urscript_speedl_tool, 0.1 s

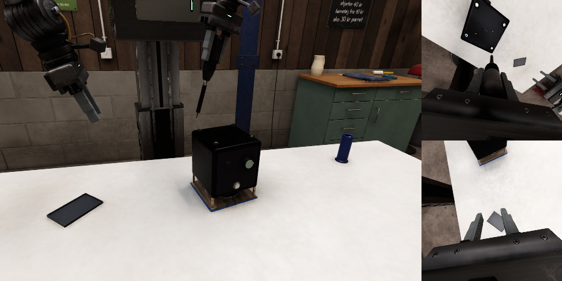R -270 173 547, 29 94 16, 33 6 -94, 40. L 4 54 689, -24 97 -8, -73 -23 -65, 35. Base. Camera 447, 1 40 92, 100 -2 0

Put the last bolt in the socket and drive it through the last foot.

speedl(in_tool([0.000, 0.000, 0.000, 0.00, 0.00, 0.00]), a=5) # right
rq_move(163) # right
speedl(in_tool([-0.014, -0.173, -0.013, 0.53, 0.15, 0.75]), a=5) # left
rq_move(254) # left
set_base([0.000, 0.000, 0.00])
